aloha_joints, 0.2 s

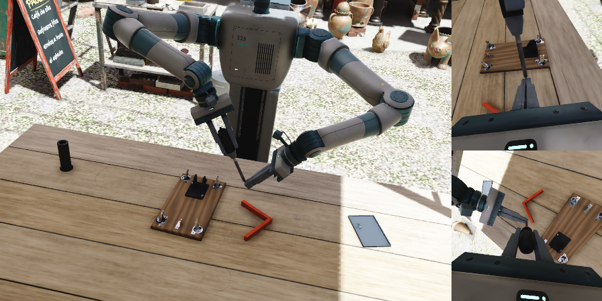R joints 107 29 -110 103 -66 51 46, 596 -5 236, 0 45 -89, 32 -85 -43, 33. L joints 79 44 -96 102 108 -44 134, 594 77 101, 0 -67 -75, -100 0 0, 2. Torso joints 685. Base. Camera 1760 149 982, -83 -12 -54, -19 98 8
[1.376, 0.768, -1.678, 1.773, 1.888, -0.773, 2.342, 0.01, 1.876, 0.500, -1.924, 1.791, -1.151, 0.886, 0.798, 0.26, 0.685, 0.000, 0.000, 0.000]

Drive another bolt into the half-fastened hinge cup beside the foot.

[1.375, 0.769, -1.678, 1.774, 1.888, -0.774, 2.340, 0.00, 1.884, 0.498, -1.930, 1.798, -1.166, 0.881, 0.811, 0.18, 0.685, 0.000, 0.000, 0.000]
